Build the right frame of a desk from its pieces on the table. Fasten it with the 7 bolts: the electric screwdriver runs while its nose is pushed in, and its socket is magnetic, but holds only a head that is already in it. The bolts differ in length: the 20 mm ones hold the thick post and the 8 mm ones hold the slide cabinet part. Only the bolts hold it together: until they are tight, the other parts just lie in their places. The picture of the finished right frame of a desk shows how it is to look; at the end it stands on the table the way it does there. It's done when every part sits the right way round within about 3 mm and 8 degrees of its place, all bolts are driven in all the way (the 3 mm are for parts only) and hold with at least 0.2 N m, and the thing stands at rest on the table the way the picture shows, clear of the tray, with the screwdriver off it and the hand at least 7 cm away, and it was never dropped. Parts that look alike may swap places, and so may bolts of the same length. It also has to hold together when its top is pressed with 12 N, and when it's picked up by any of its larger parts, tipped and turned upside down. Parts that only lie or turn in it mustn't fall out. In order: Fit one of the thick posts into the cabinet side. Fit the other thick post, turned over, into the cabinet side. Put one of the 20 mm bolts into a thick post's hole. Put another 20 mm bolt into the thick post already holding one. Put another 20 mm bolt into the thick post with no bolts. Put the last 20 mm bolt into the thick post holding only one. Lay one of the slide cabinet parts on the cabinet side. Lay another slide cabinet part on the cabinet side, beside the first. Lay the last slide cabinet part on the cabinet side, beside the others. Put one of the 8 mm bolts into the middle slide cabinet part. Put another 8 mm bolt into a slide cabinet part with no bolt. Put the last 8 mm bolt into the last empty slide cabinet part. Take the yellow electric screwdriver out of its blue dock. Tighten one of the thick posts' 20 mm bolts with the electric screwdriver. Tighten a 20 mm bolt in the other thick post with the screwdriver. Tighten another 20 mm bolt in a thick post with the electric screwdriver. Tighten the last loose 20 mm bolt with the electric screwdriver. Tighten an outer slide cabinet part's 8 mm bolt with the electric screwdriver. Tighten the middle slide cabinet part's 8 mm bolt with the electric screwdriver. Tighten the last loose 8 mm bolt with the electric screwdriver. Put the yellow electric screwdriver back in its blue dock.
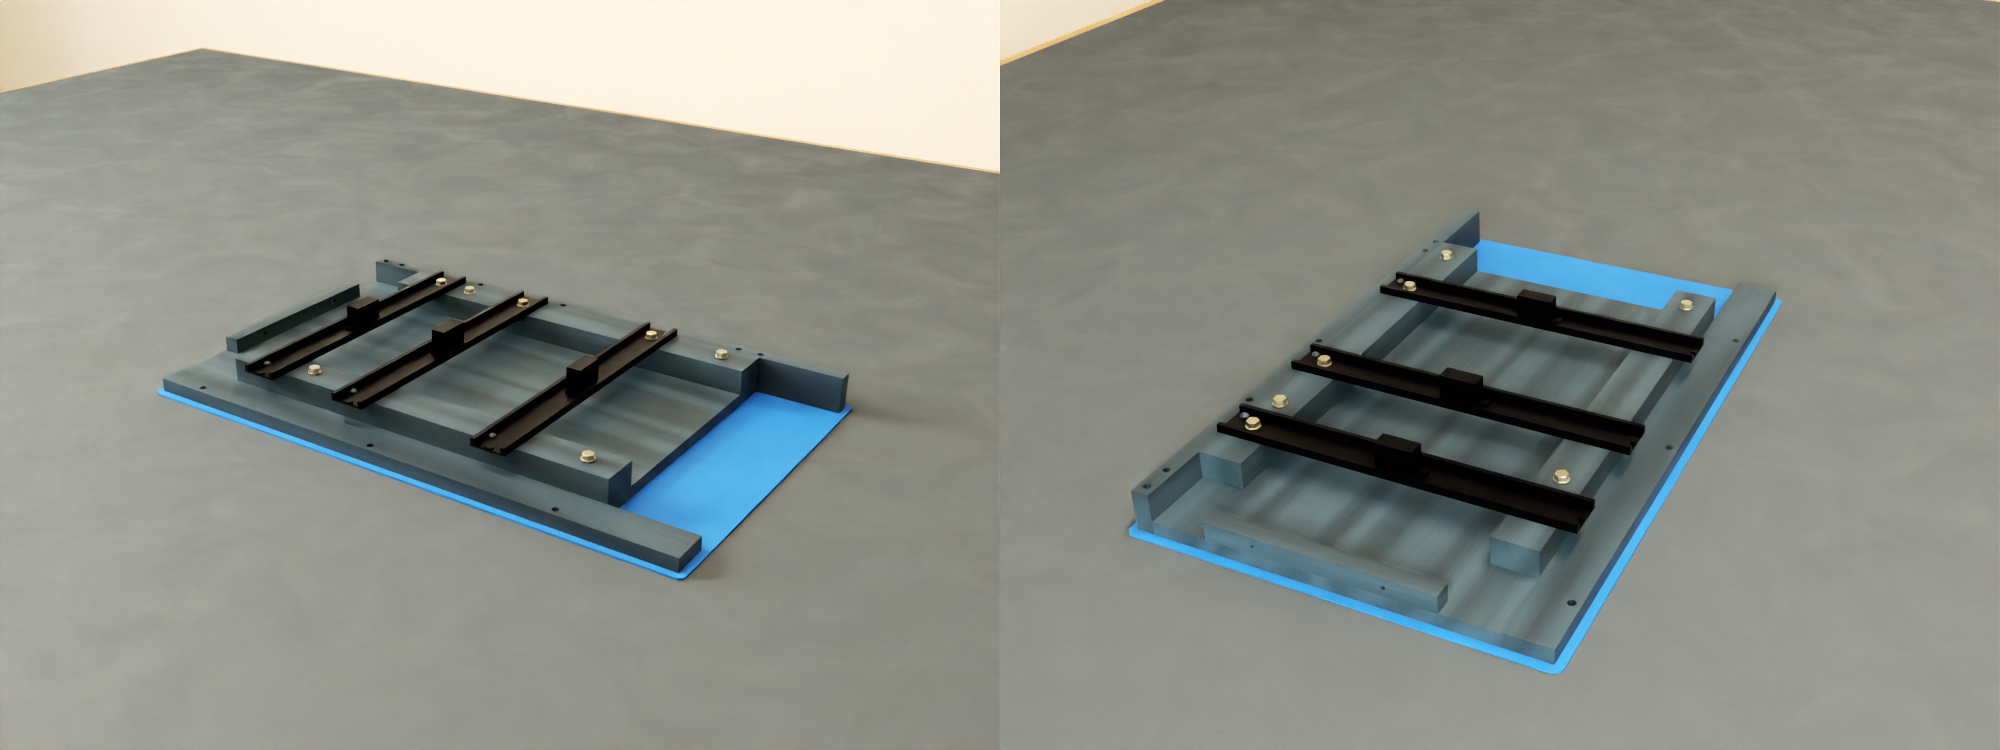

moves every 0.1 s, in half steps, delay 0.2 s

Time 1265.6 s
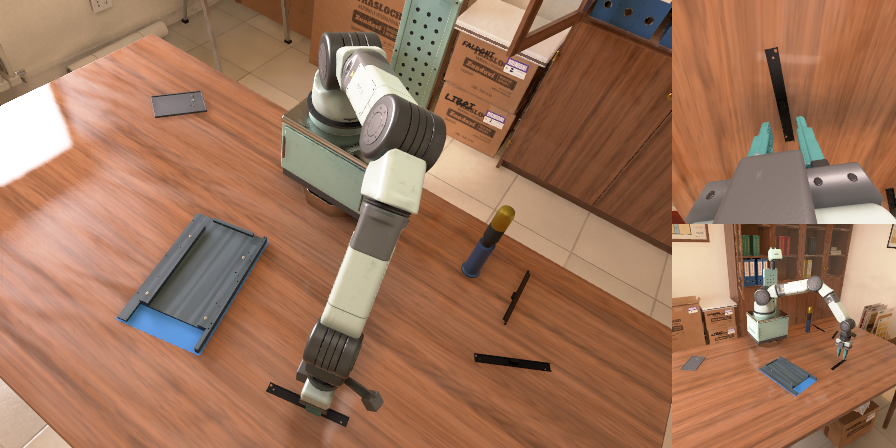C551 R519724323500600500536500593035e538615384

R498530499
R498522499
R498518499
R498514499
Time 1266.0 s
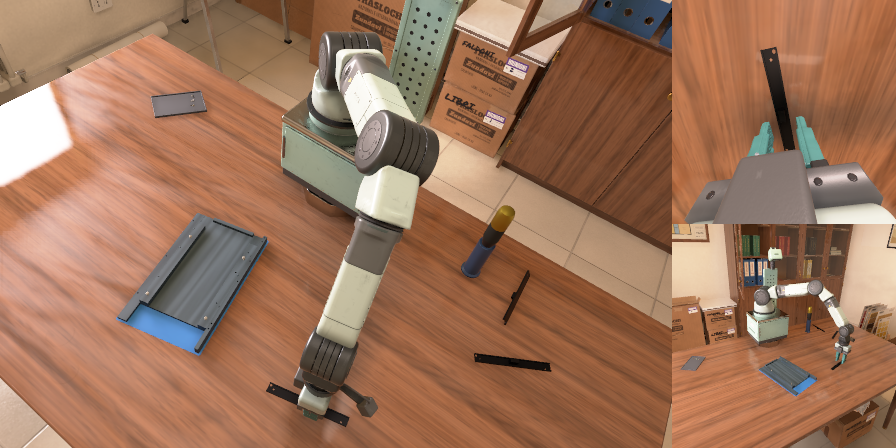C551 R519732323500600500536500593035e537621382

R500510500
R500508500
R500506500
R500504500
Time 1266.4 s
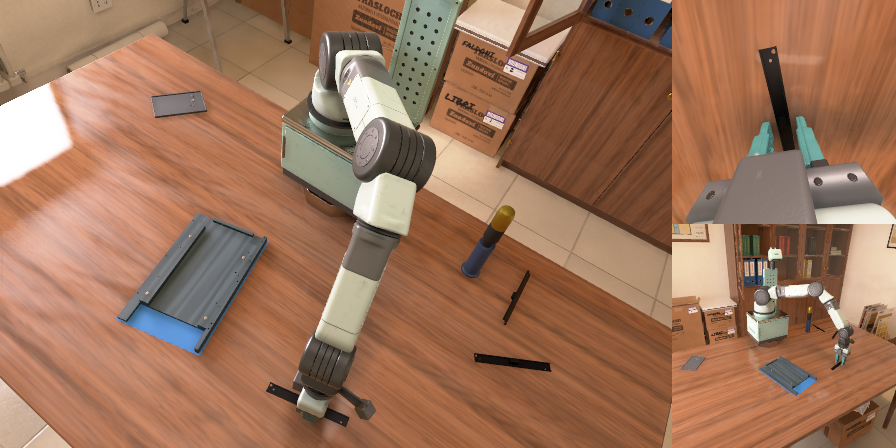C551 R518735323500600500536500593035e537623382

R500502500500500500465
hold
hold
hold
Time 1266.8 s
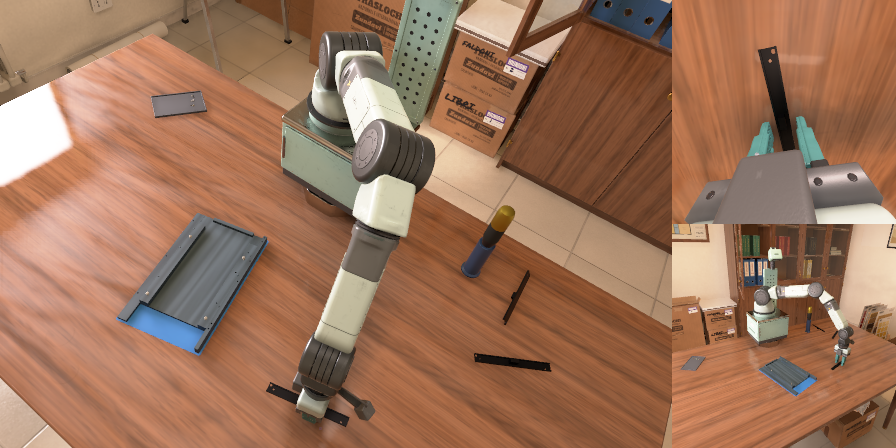C551 R518735323500600500536500593028e536623382

hold
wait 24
R502500501
R502494501
R497482503500492500500
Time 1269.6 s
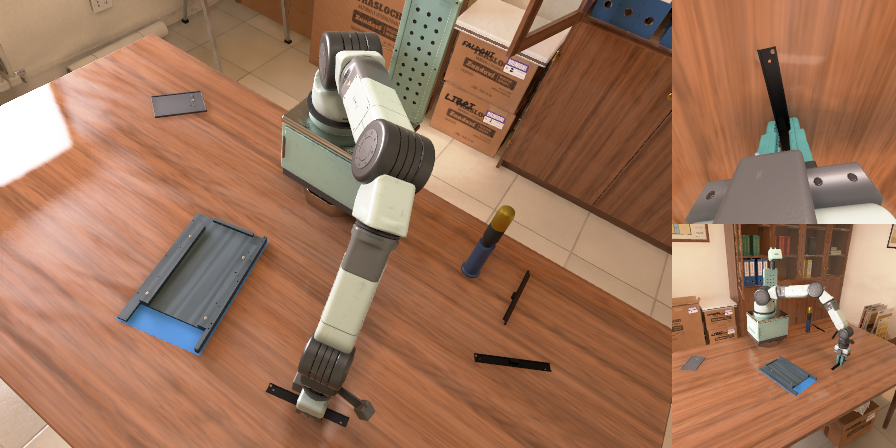C551 R518735323500600500536500593018e536623382

R487468505500482500500
R475458513500468500500
R460452522500454500500e476448511
R445454531502444501500
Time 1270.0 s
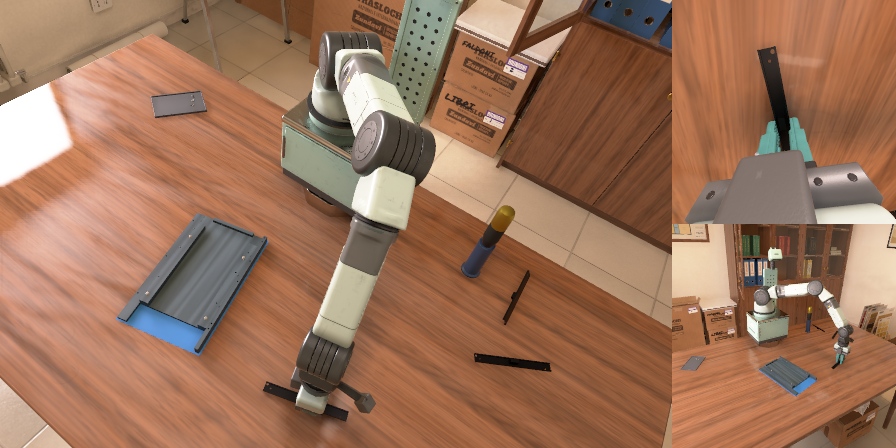C551 R516730324500600499523501597018e535617383

R437460541502438501500
R431468549500436500500
R426476556500438500500
R424478561500436500500
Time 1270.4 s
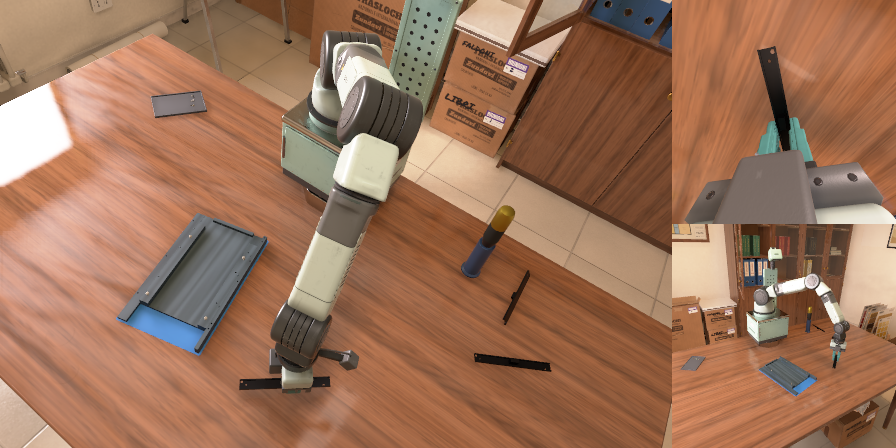C551 R504721332500600499480501598018e525605386

R427482564502436501500
R431484566502438501500
R430488572502436501500
R432488573500436500500
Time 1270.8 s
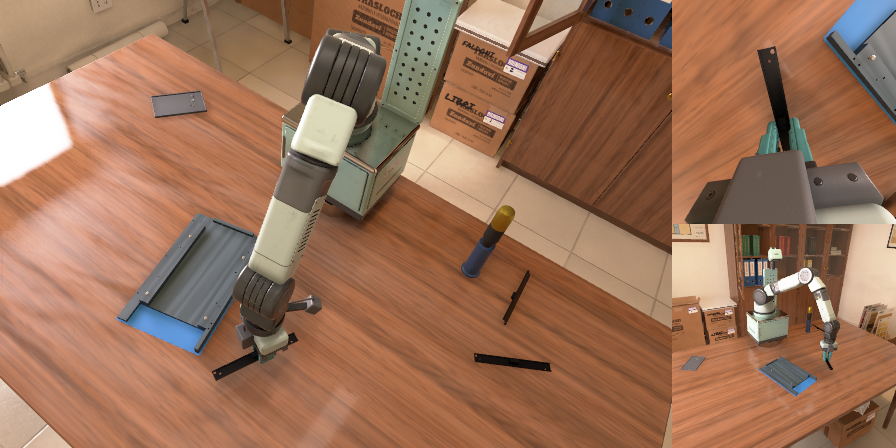C551 R488717346500600500439500579018e511595392

R437490576501438498500
R441492577501438498500
R443496582500436500500
R450498581500436500500
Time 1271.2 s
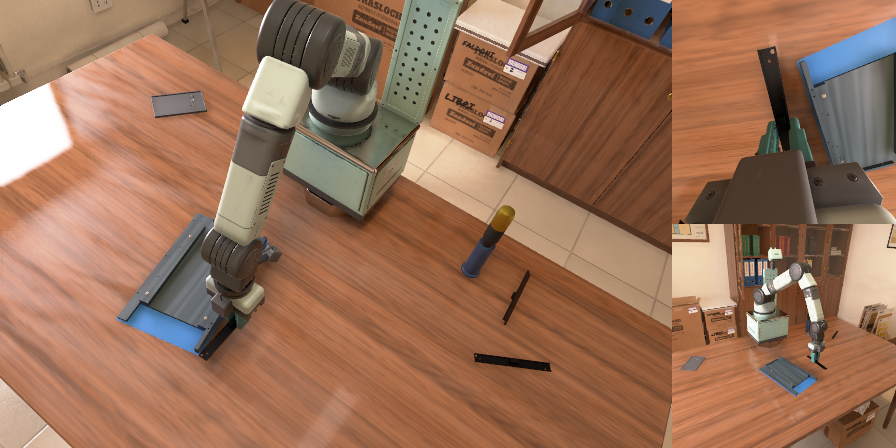C551 R475715362500600500410501544018e495588401

R457498582502438501500
R460500583502438501500
R463502582500436500500
R467504582500434500500
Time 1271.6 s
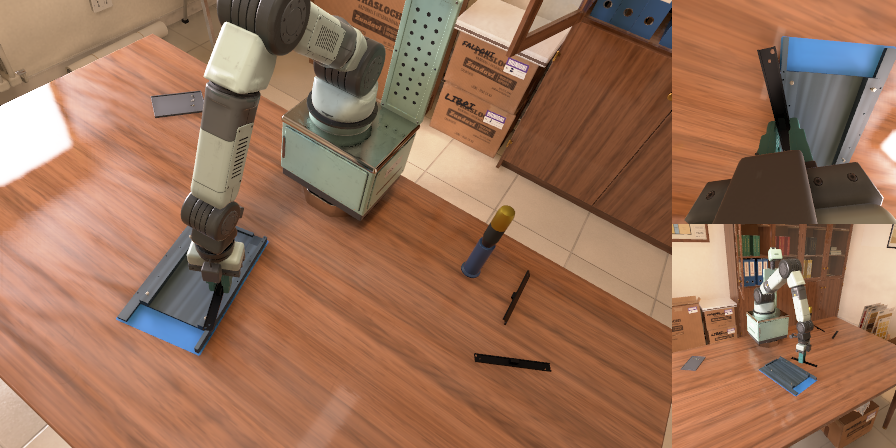C551 R465715379500600500400500498018e483584412

R473506584500434500500
R480506578500436500500
R483508575500436500500
R487512566500438500500
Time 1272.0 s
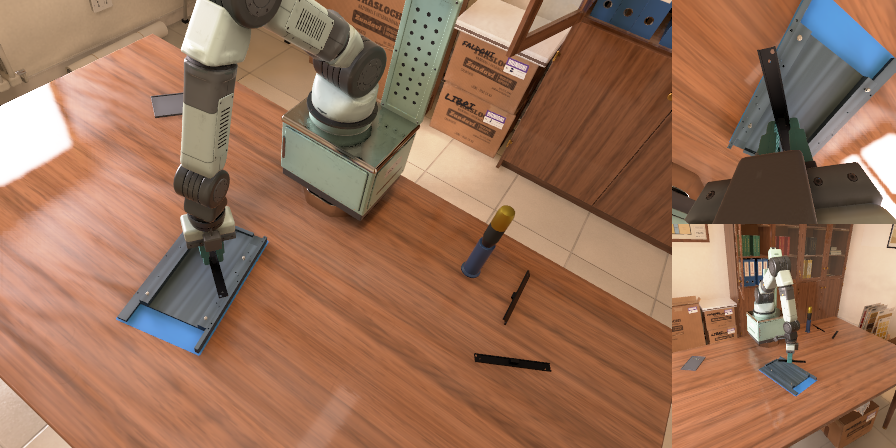C551 R459716396500600500412500452018e473581422

R490516563502438501500
R494522556502440501500
R496526544500446500500
R497532532500454500500
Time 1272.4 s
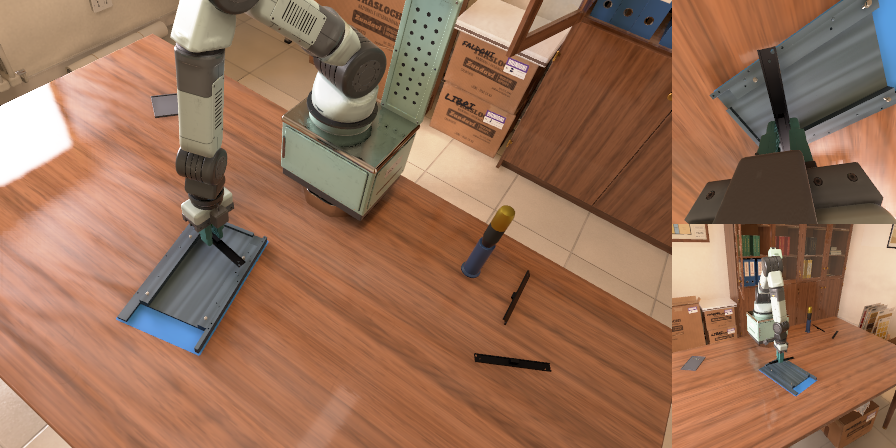C551 R457720410500600500442500418018e467582428

R498534519500470500500
R501530509500482500500
R499522502
R500512500
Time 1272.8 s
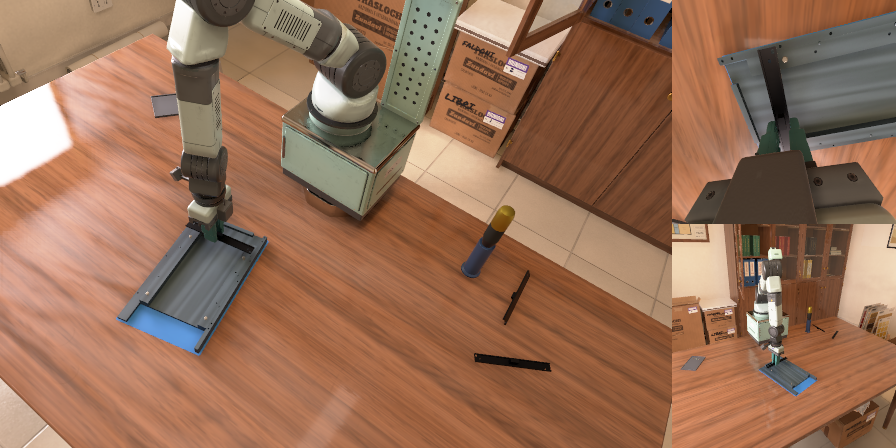C551 R457726414500600500464500407018e464587425

hold
hold
R501500498
hold
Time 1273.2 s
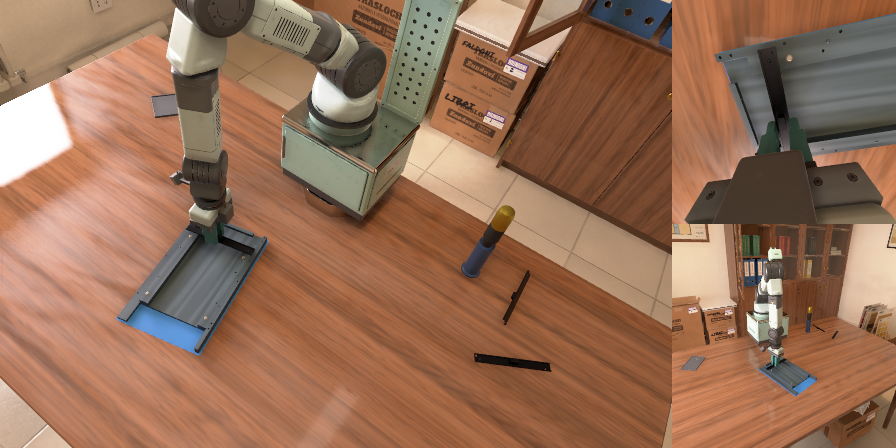C551 R457728414500600500464500407018e464589424

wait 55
R499502502
R497506501
R497508501
R498508499
R500506500
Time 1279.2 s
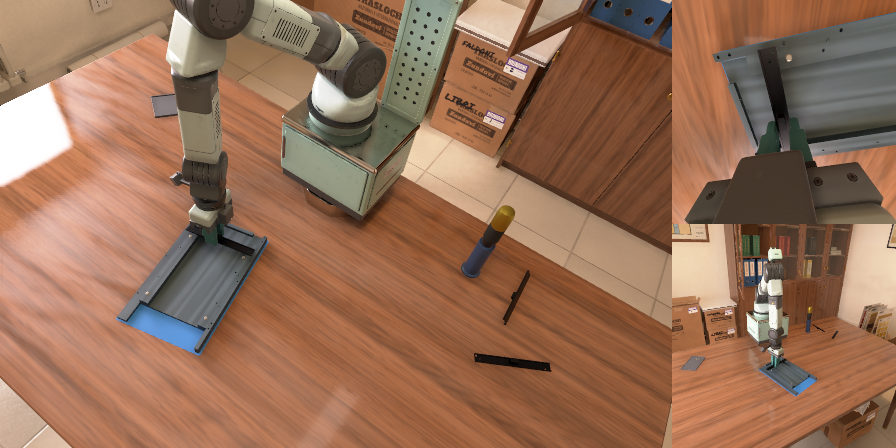C551 R457729414500600500464500407018e464590423

R500504500
R500504500
hold
hold
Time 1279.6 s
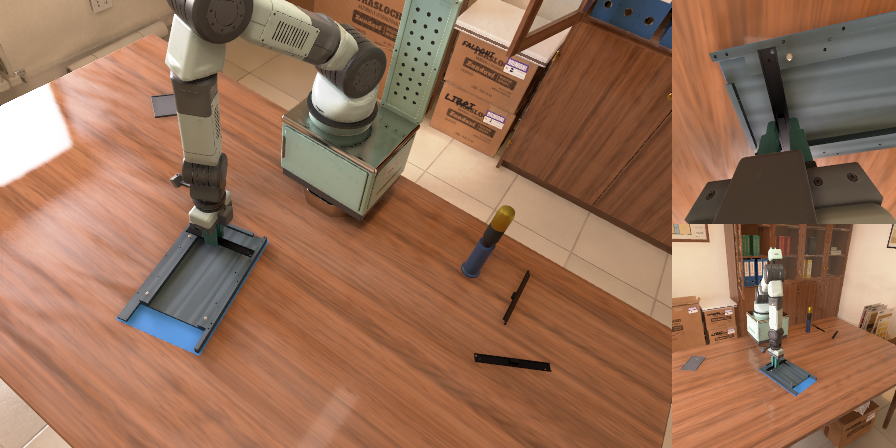C551 R457730414500600500465500407018e464590422

hold
hold
hold
hold
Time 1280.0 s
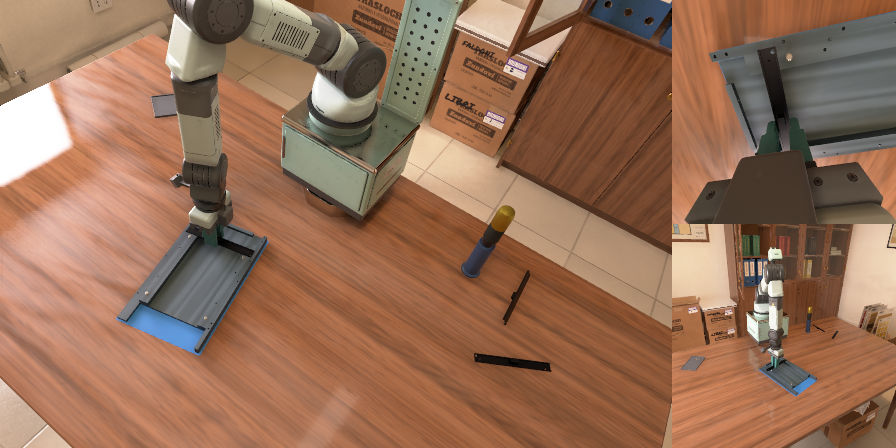C551 R457730414500600500465500406018e464590422

hold
hold
R500504500500500500514
hold
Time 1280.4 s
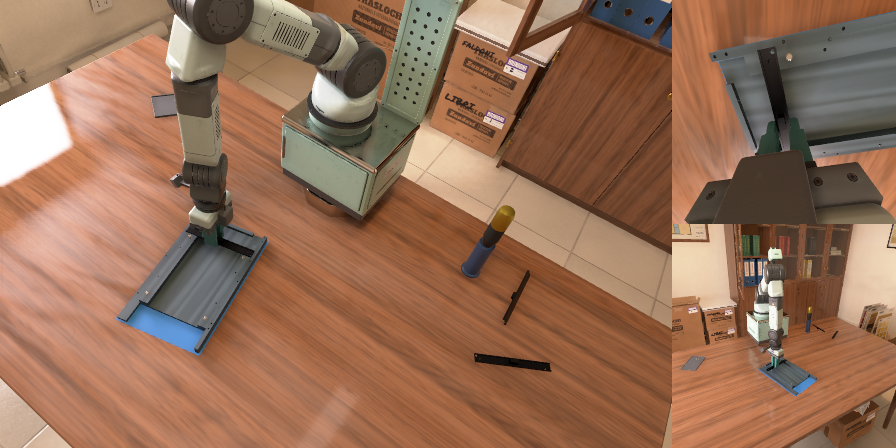C551 R457730414500600500465500407018e464590422

R500502500500500500504
hold
R500500500
hold
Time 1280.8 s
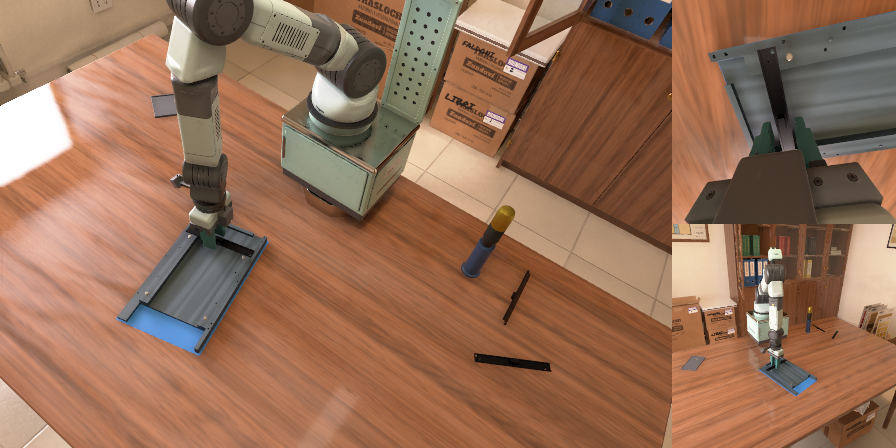C551 R457730414500600500465500406023e464591422

R500500500500500500504
hold
R500500500500500500505
hold
hold
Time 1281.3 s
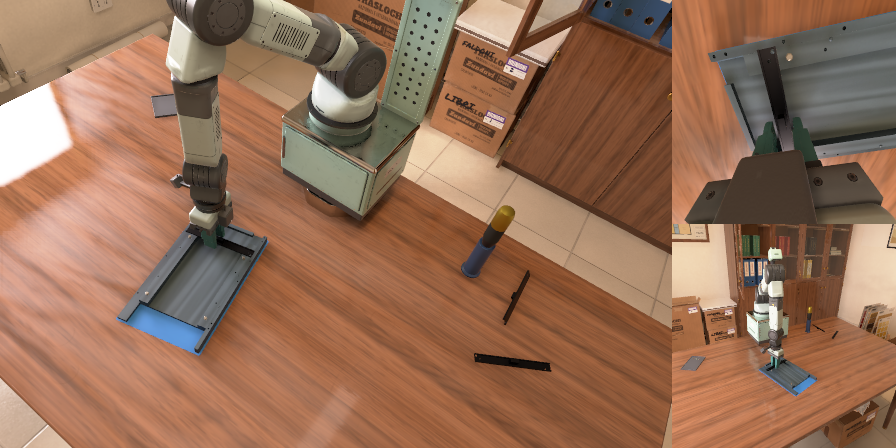C551 R457730414500600500465500406027e464591422

R500496500
R499492502500500500510
R499482502
R500472500500500500507
R500470500
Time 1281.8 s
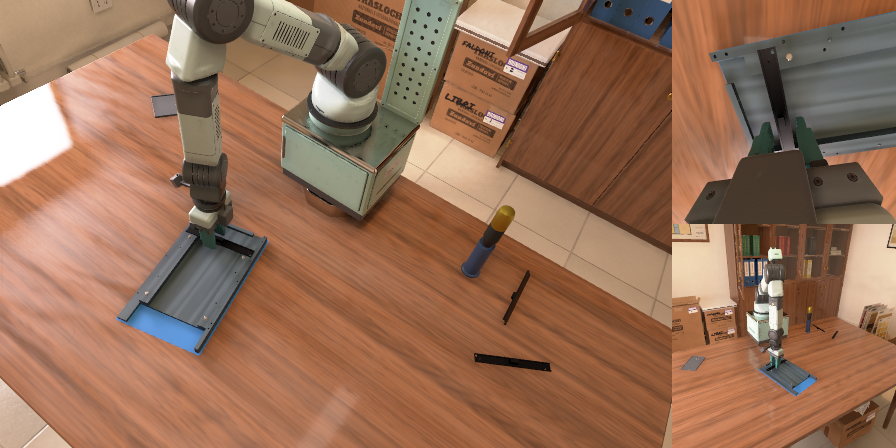C551 R457729415500600500465500406037e464589424

R500476500
R500486500
R500494500
hold
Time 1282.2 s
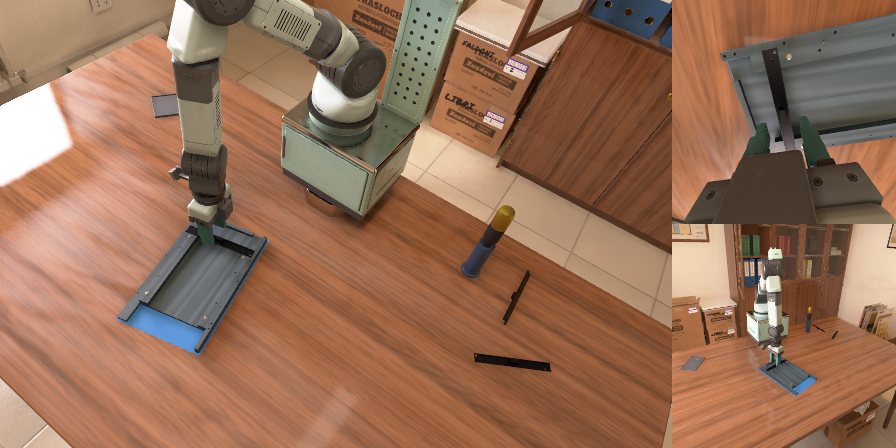C551 R457724414500600500465500406044e465585428

hold
hold
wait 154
R504494495
R512484488500498500500
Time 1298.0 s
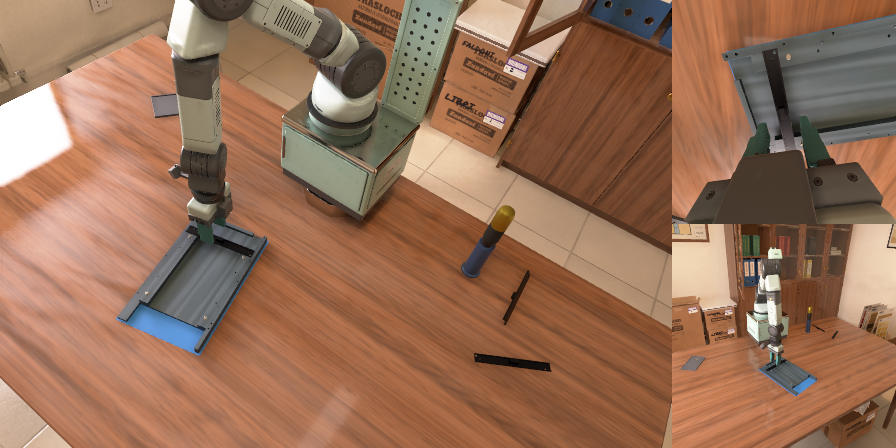C551 R457723415500600500465500406044e465585428

R525474472500496500500
R539468456500494500500
R552468444500494500500
R566474437500494500500
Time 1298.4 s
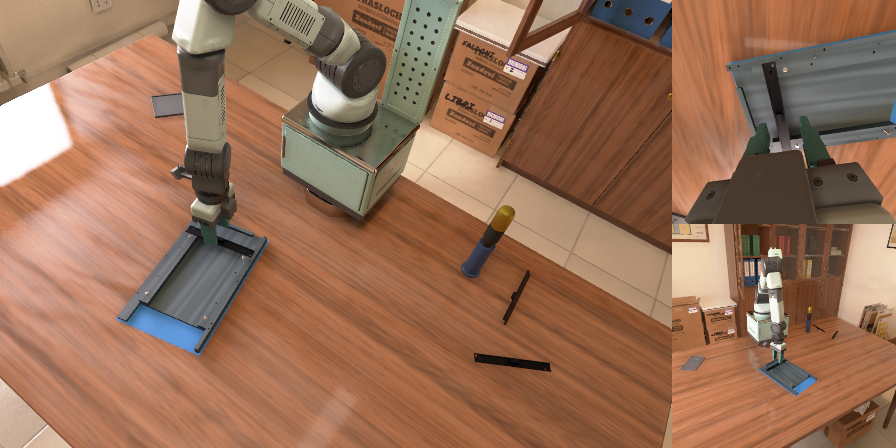C551 R461719409500600500467500406044e469581427

R576480434500494500500
R582482435501494498500
R582484435500494500500
R583488438500494500500
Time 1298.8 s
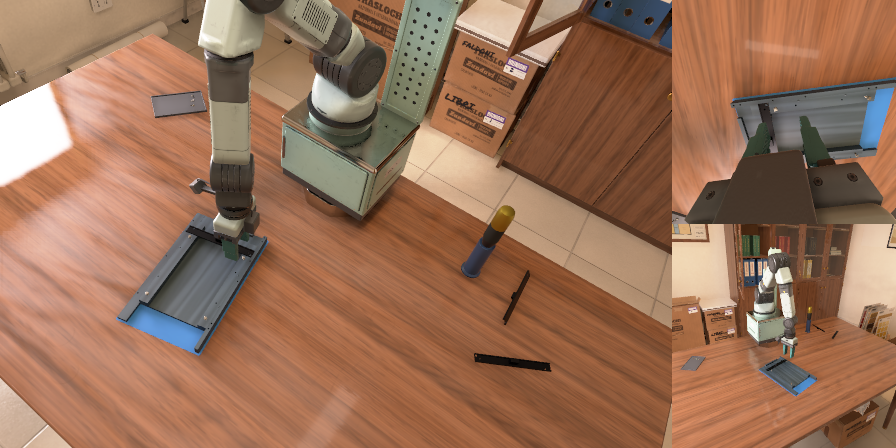C551 R477714395500600500471500404044e480577420

R587492439500494500500
R589492440500496500500
R592494442500496500500
R593494444501494498500
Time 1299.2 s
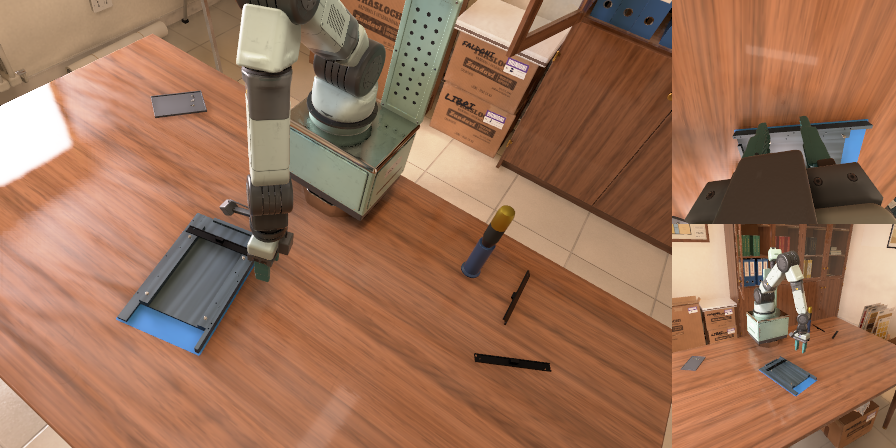C551 R495711382499600500475500403044e493577412

R594496449
R596498448498496499500
R594500449498496499500
R597500450500494500500
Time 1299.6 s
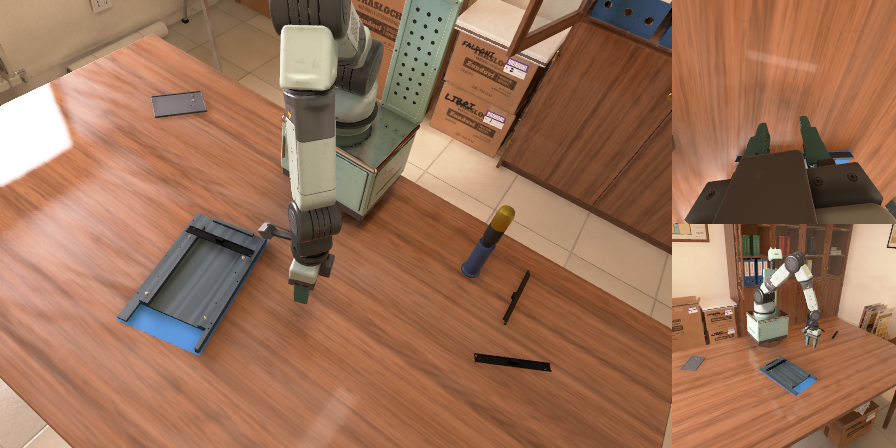C551 R514711371500600500478500402044e504579406

R596500454
R596502458500496500500
R599502462498496499500
R603502461498496499500
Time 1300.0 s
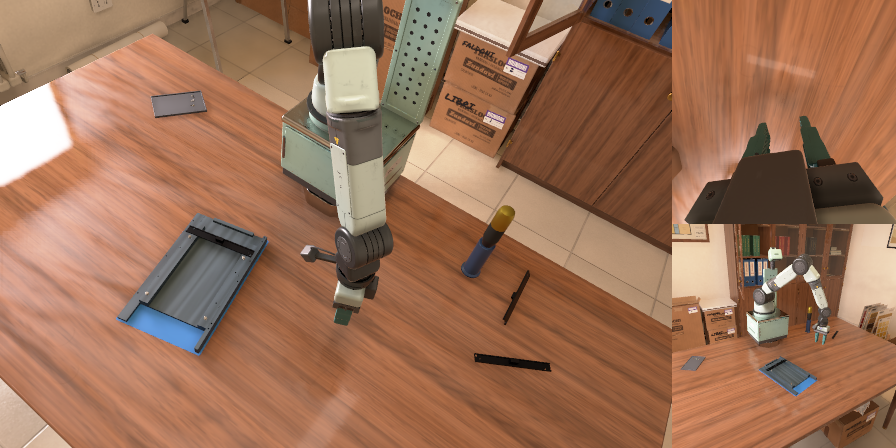C551 R535711361500600501481501402044e516583400

R604502466500496500500
R608504470500496500500e570526484
R606504476500496500500
R604504479
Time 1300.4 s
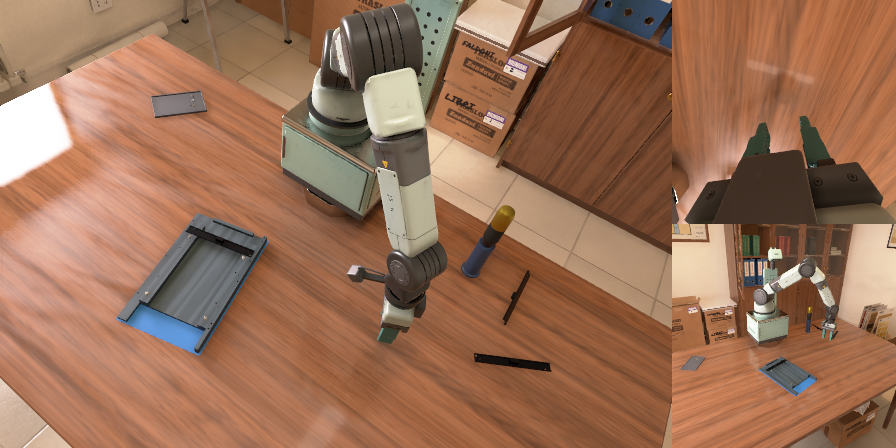C551 R557711354500600500484500401044e529588396

R607504483498496499500
R610504486
R611506491500496500500
R607508493500496500500
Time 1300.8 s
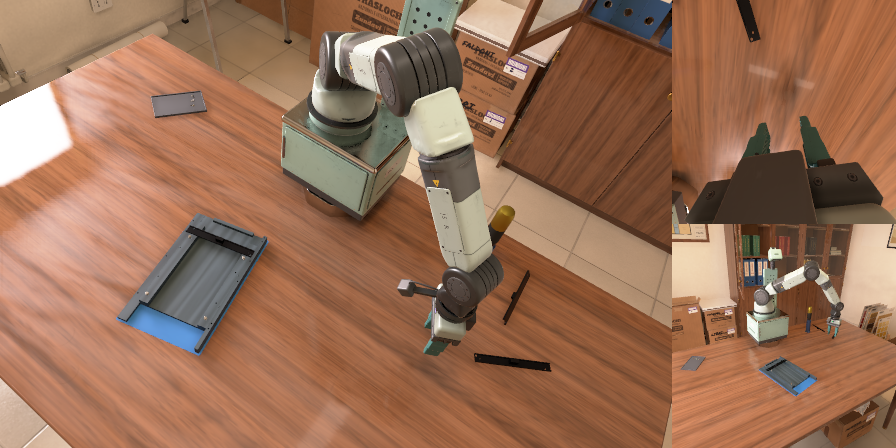C551 R579712350500600500486500401044e543595394

R609510499
R608512502498496499500
R602514505
R599518507501496498500
